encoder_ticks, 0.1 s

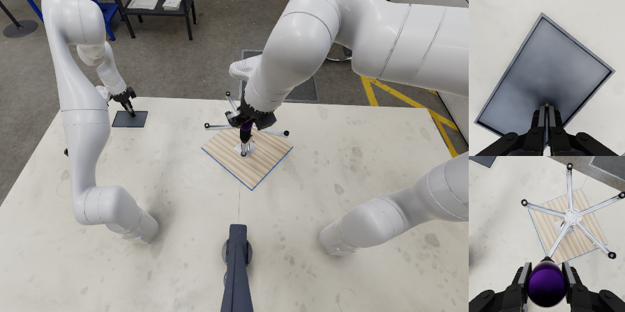R joints 26 -3 -38 101 12 63 141, 275 -7 1133, 33 19 -92, 47 -88 -1, 36. L joints -8 52 23 83 -24 49 -89, 578 523 788, 0 0 -100, 79 61 0, 2. Camera -93 4 1570, 51 3 -86, 6 -100 0
2341,2014,1618,3197,2181,2764,3647,36,1959,2639,2308,2997,1777,2610,1030,2

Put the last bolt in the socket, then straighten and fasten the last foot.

2341,2016,1618,3207,2182,2754,3645,27,1959,2643,2308,2998,1776,2607,1030,0
